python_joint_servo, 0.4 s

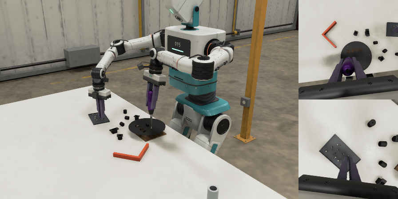R joints 79 36 -97 78 -96 75 -164, 527 -219 31, -1 0 -100, -47 88 1, 7. L joints 90 33 -89 124 -99 91 -87, 384 97 177, 18 1 -98, 5 -100 0, 33. Torso joints 361. Base. Camera 1081 1237 751, -48 -79 -38, -85 52 -2
right.servo_j([1.373, 0.623, -1.697, 1.367, -1.677, 1.304, -2.860])
right.gripper.move(0.007)
left.servo_j([1.576, 0.584, -1.552, 2.160, -1.732, 1.596, -1.519])
left.gripper.move(0.033)
torso.move(0.361)
base.move(0.000, 0.000, 0.000)

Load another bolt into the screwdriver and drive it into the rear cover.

right.servo_j([1.368, 0.620, -1.698, 1.359, -1.679, 1.299, -2.864])
right.gripper.move(0.009)
left.servo_j([1.577, 0.584, -1.550, 2.160, -1.730, 1.597, -1.519])
left.gripper.move(0.023)
